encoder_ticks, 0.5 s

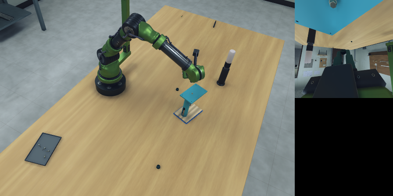R joints 20 32 22 92 9 96 14, 398 138 951, -28 75 -61, -86 -47 -18, 16. Camera 613 -773 1724, -30 61 -74, 87 48 4
2271,2417,2303,3096,2153,3142,2211,16

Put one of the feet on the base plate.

2396,2580,2313,2964,2117,3364,2121,14
